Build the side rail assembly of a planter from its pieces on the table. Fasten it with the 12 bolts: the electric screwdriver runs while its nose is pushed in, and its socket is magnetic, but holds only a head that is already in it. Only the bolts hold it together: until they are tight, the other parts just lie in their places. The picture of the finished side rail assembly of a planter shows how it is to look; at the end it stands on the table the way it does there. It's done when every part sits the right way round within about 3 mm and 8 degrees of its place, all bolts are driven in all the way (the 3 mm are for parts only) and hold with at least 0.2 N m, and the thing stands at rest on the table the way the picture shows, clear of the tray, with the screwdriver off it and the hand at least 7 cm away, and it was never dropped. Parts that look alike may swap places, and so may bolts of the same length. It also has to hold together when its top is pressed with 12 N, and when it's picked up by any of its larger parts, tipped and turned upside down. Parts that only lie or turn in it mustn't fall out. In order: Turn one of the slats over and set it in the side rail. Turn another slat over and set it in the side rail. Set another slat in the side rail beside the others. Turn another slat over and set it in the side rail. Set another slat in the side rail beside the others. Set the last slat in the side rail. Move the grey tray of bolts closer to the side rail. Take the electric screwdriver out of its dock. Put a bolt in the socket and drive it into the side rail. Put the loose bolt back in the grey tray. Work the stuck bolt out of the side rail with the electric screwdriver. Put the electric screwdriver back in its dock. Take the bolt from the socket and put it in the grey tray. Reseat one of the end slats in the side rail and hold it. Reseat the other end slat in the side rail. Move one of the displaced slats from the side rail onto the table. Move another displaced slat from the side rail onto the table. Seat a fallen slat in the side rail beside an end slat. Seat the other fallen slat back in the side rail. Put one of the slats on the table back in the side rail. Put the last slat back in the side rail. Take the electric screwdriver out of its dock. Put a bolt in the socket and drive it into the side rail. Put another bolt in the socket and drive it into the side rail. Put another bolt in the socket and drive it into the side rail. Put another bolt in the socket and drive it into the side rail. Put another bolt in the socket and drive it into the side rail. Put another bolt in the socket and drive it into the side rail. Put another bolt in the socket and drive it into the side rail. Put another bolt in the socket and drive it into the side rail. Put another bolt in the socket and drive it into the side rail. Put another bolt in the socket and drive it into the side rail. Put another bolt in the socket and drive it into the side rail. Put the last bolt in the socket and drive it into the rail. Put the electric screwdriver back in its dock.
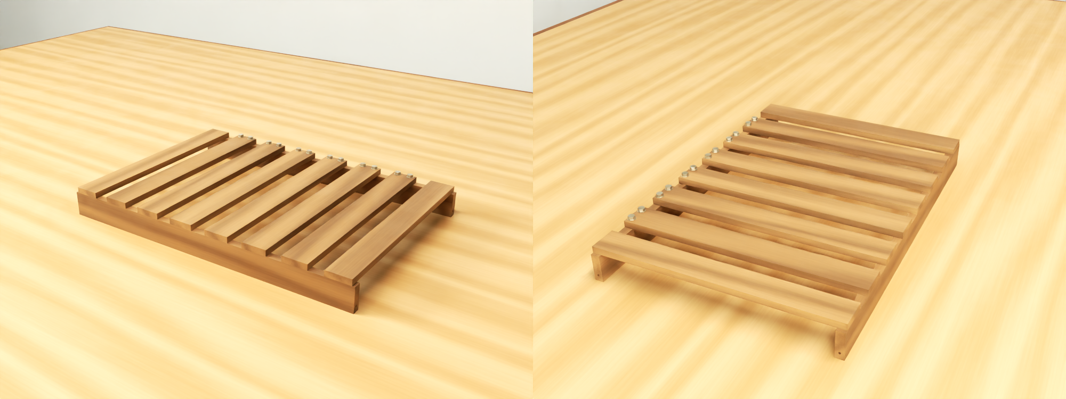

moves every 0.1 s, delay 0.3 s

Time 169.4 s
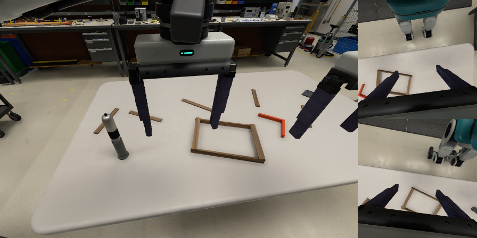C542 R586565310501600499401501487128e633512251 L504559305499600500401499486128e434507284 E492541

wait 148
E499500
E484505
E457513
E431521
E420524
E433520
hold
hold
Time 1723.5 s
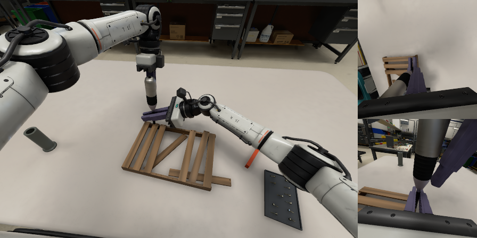C548 R462612350408537514516502599010e569577281 L473595357495597476518524595000e442529307 E506548

hold
hold
hold
hold
hold
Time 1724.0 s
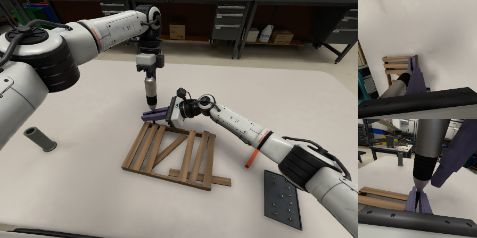C548 R462612350408537514516502599010e569577281 L473595357495597476518524595000e442529307 E506548

hold
hold
hold
hold
hold
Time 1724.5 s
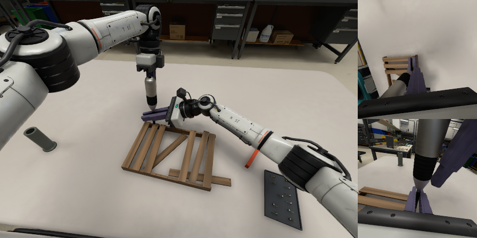C548 R462612350408536515516502599010e569577281 L473595357495597476518524595000e442529307 E506548

hold
hold
hold
hold
hold
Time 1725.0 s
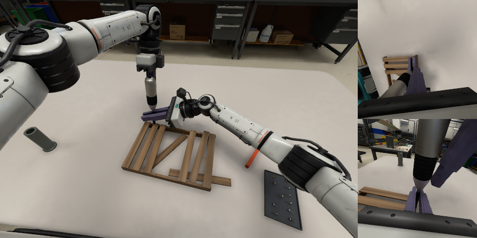C548 R462612350408537514516502599010e569577281 L473595357495597476518524595000e442529307 E506548

hold
hold
hold
hold
hold
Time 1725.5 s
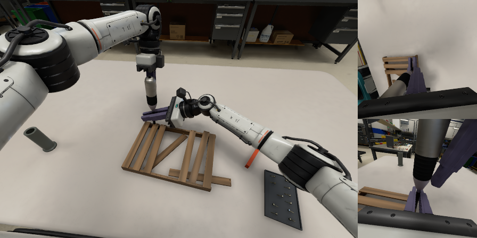C548 R462612350408537514516502599010e569577281 L473595357495597476518524595000e442529307 E506548

hold
hold
hold
hold
hold
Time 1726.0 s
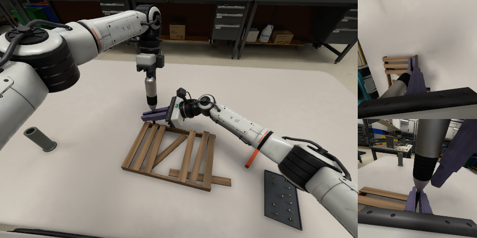C548 R462612350408536514516502599010e569577281 L473595357495597476518524595000e442529307 E506548

hold
hold
hold
hold
hold
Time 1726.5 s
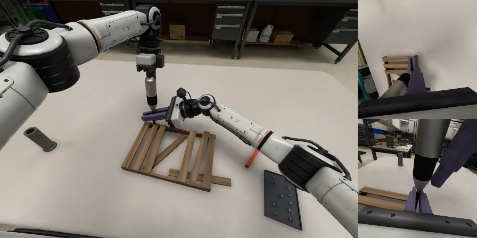C548 R462612350408537515516502599010e569577281 L473595357495597476518524595000e442529307 E506548

hold
hold
hold
hold
hold
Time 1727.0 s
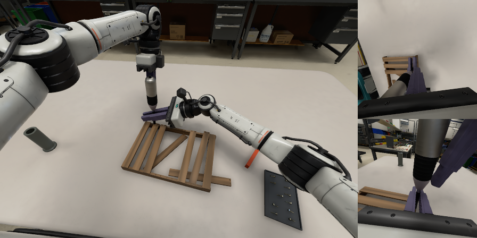C548 R462612350408536515516502599010e569577281 L473595357495597476518524595000e442529307 E506548

hold
hold
hold
hold
hold
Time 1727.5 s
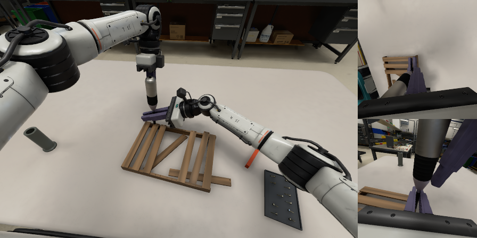C548 R462612350408537514516502599010e569577281 L473595357495597476518524595000e442529307 E506548

hold
hold
hold
hold
hold
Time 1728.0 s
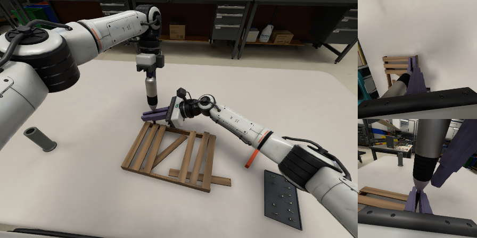C548 R462612350408537514516502599010e569577281 L473595357495597476518524595000e442529307 E506548

hold
hold
hold
hold
hold
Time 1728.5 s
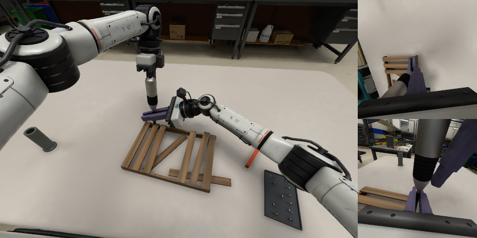C548 R462612350408537514516502599010e569577281 L473595357495597476518524595000e442529307 E506548

hold
hold
hold
hold
hold
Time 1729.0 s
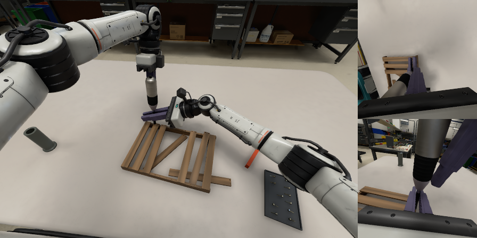C548 R462612350408536514516502599010e569577281 L473595357495597476518524595000e442529307 E506548

hold
hold
hold
hold
hold
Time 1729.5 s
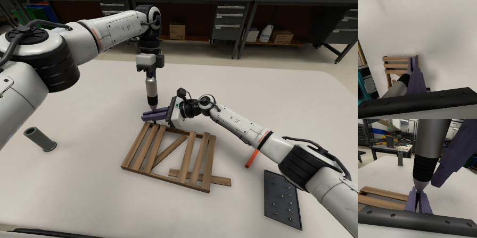C548 R462612350408536514516502599010e569577281 L473595357495597476518524595000e442529307 E506548

hold
hold
hold
hold
hold
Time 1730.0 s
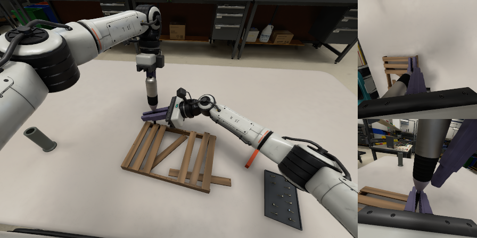C548 R462612350408536514516502599010e569577281 L473595357495597476518524595000e442529307 E506548

hold
hold
hold
hold
hold
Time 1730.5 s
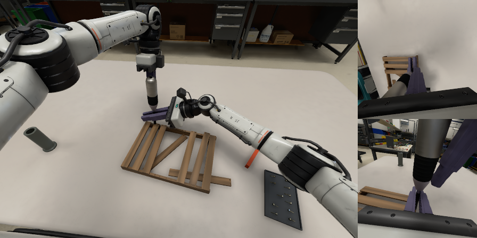C548 R462612350408536514516502599010e569577281 L473595357495597476518524595000e442529307 E506548

hold
hold
hold
hold
hold
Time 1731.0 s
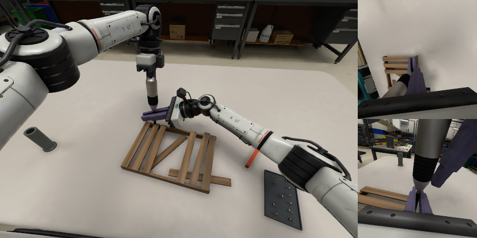C548 R462612350408536514516502599010e569577281 L473595357495597476518524595000e442529307 E506548

hold
hold
hold
hold
hold
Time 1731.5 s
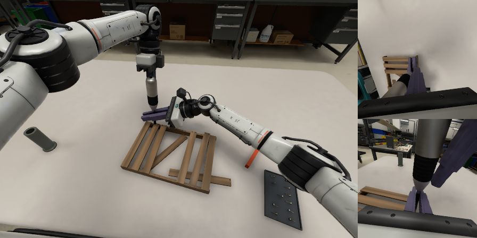C548 R462612350408536514516502599010e569577281 L473595357495597476518524595000e442529307 E506548

hold
hold
hold
hold
hold
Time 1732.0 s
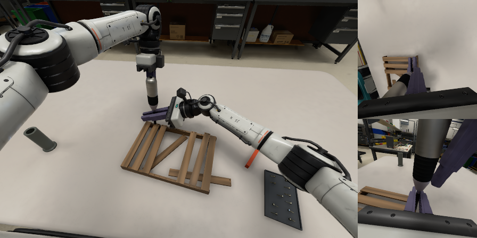C548 R462612350408536514516502599010e569577281 L473595357495597476518524595000e442529307 E506548

hold
hold
hold
hold
hold
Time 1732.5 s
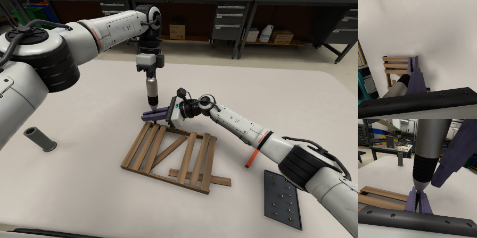C548 R462612350408536515516502599010e569577281 L473595357495597476518524595000e442529307 E506548

hold
hold
hold
hold
hold
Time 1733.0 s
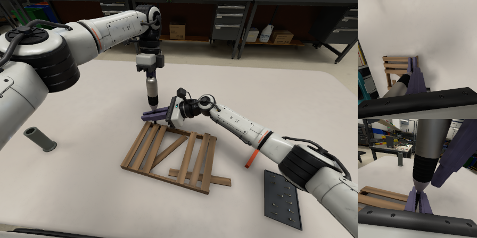C548 R462612350408536515516502599010e569577281 L473595357495597476518524595000e442529307 E506548

hold
hold
hold
hold
hold
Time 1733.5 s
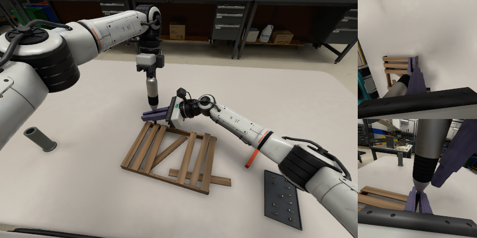C548 R462612350408536514516502599010e569577281 L473595357495597476518524595000e442529307 E506548

hold
hold
hold
hold
hold
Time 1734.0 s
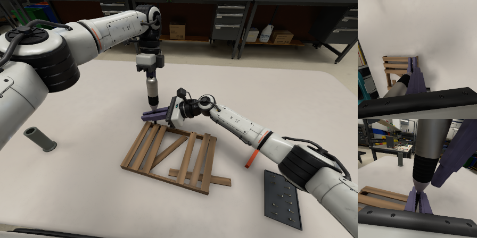C548 R462612350408536514516502599010e569577281 L473595357495597476518524595000e442529307 E506548

hold
hold
hold
hold
hold
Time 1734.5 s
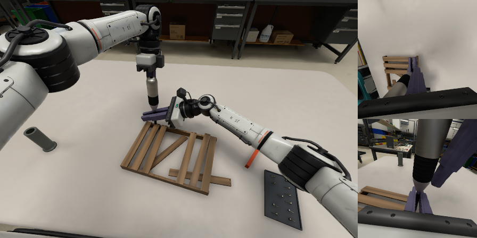C548 R462612350408536514516502599010e569577281 L473595357495597476518524595000e442529307 E506548

hold
hold
hold
hold
hold
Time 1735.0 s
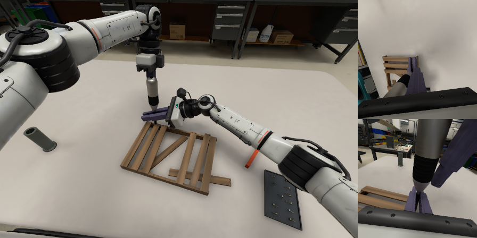C548 R462612350408536514516502599010e569577281 L473595357495597476518524595000e442529307 E506548

hold
hold
hold
hold
hold
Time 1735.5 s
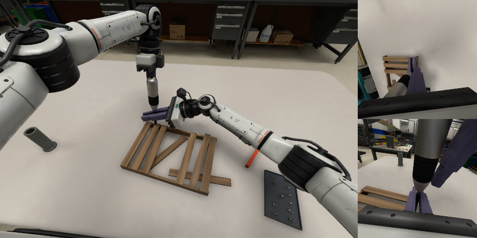C548 R462612350408536514516502599010e569577281 L473595357495597476518524595000e442529307 E506548

hold
hold
hold
hold
hold
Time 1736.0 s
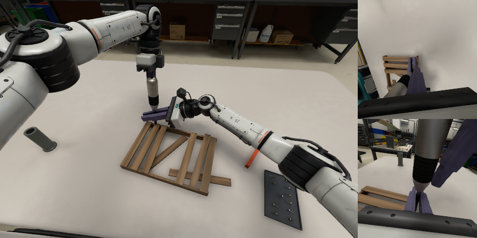C548 R462612350408536515516502599010e569577281 L474595357495597476518524595000e442529307 E506548

hold
hold
hold
hold
hold
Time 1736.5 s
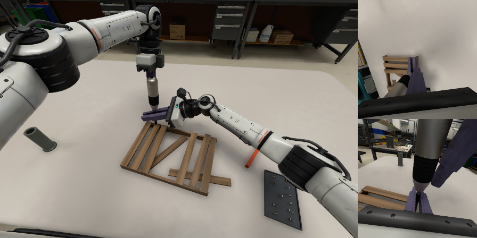C548 R462612350408536514516502599010e569577281 L473595357495597476518524595000e442529307 E506548

hold
hold
hold
hold
hold
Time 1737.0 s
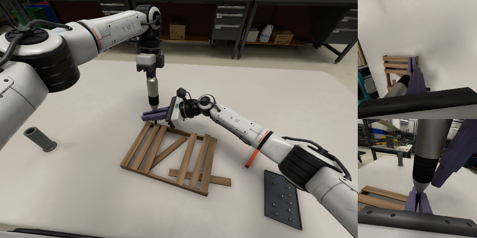C548 R462612350408537515516502599010e569577281 L473595357495597476518524595000e442529307 E506548

hold
hold
hold
hold
hold
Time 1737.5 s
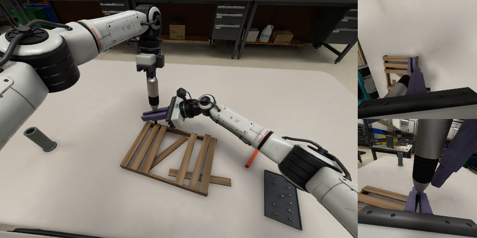C548 R462612350408536514516502599010e569577281 L473595357495597476518524595000e442529307 E506548

hold
hold
hold
hold
hold
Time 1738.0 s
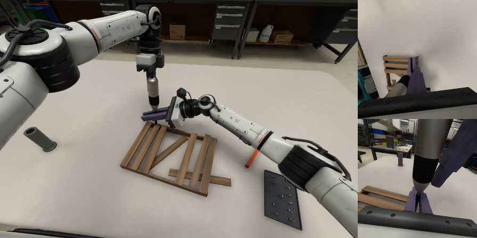C548 R462612350408536514516502599010e569577281 L473595357495597476518524595000e442529307 E506548

hold
hold
hold
hold
hold
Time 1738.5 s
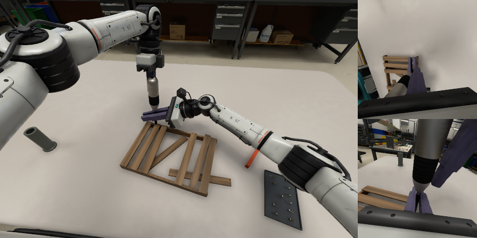C548 R462612350408536515516502599010e569577281 L473595357495597476518524595000e442529307 E506548

hold
hold
L499500500
L497499501
L493498501501500500500
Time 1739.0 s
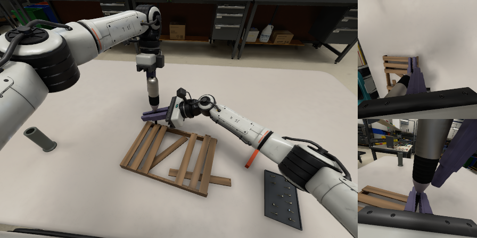C548 R462612350408536514516502599010e569577281 L473595357495597476518524595000e442529307 E506548

L489496501502500501500
L486494500505500501500
L486492497510500501500
L488491494513500500540
L491491492514500500540
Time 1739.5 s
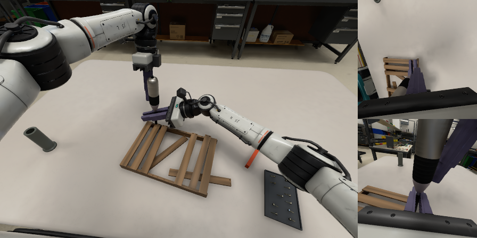C548 R462612350408536514516502599010e569577281 L470594357495597478518522596000e438528307 E506548

L495493491511500501540
L497496491506500500540
L499498492503500500540
L499500492501500500526
L500501492
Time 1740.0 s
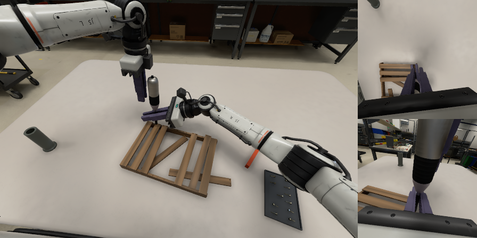C548 R462612350408537514516502599010e569577281 L465590354493600500517502598015e416521302 E506548

L500501494
L500500496
hold
hold
hold
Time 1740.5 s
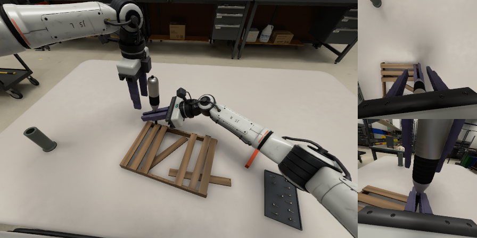C548 R462612350408536514516502599010e569577281 L464590350493600502517499599062e411520301 E506548

hold
hold
hold
hold
hold
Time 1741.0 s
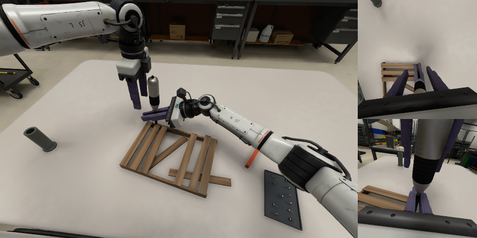C548 R462612350408536515516502599010e569577281 L464590350493600502517499599062e411520301 E506548

hold
hold
hold
hold
hold
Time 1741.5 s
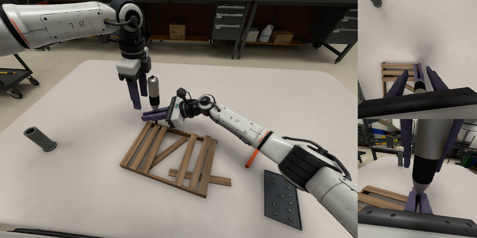C548 R462612350408536514516502599010e569577281 L464590350493600502517499599062e411520301 E506548

hold
hold
hold
hold
hold
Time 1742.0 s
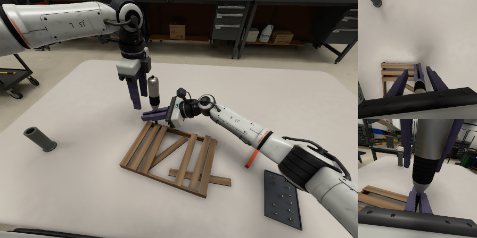C548 R462612350408536514516502599010e569577281 L464590350493600502517499599062e411520301 E506548

hold
hold
hold
hold
hold
